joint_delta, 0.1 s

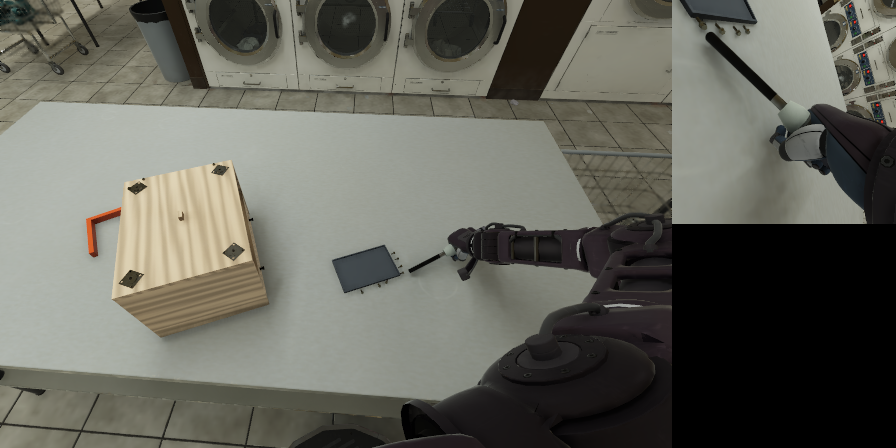R joints 27 73 -77 75 18 -17 57, 378 -514 11, -8 -30 -95, 100 0 -8, 0, tips 30 53 86, 17 30 60, 5 29 59, -8 25 55, -18 24 54. Torso joints 744. Base. Head -26 51. Camera 119 -37 699, 56 -27 -78, -44 -90 0

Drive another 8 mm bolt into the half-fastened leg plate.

R471503524520468486532500t499502499i501509485m500508488r498511491l500509484 B500500500 E501500
